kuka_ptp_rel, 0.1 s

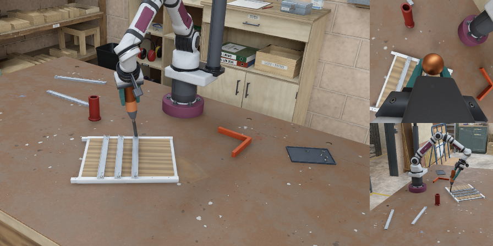R joints -10 38 88 -45 100 112, 341 0 160, -43 -31 -85, -75 64 15, 37. Camera 1260 738 690, -77 -44 -46, -52 85 6

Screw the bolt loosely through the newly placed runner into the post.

PTP_REL {A1 1.43, A2 4.64, A3 -7.09, A4 -3.06, A5 7.58, A6 -7.55}
GRIP(0.0)
